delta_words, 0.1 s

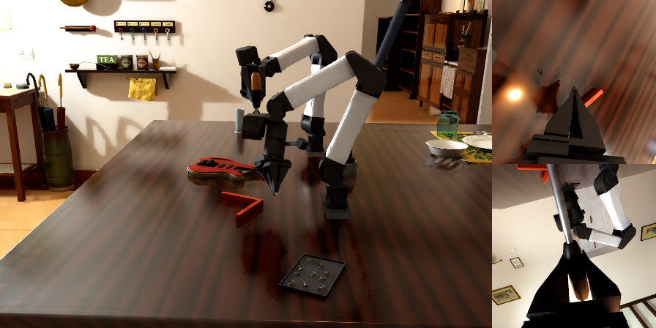R 36 251 1580, 13 10 -99, 99 -4 13, 29. L 79 429 1203, -13 87 -48, -92 -28 -25, 2. Camera 1262, 0 28 96, 100 -1 0

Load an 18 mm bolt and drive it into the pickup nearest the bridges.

R close 10 L left 15 up 4 away 40 tipnear 5 cw 14 tipright 2 close 2
